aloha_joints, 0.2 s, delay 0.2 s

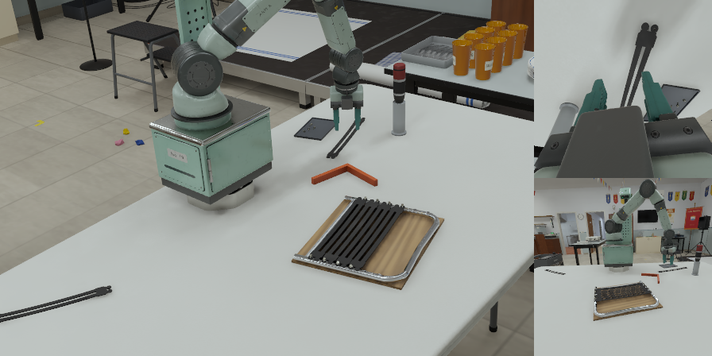R joints -58 48 13 112 -11 18 129, 144 403 91, -8 9 -99, -78 -62 1, 50. Camera 1361 -1194 1006, -62 63 -47, 74 67 -8
[-1.015, 0.837, 0.229, 1.957, -0.184, 0.314, 2.244, 0.53]

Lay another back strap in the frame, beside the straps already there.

[-1.300, 0.819, 0.046, 1.916, -0.066, 0.394, 2.617, 0.53]
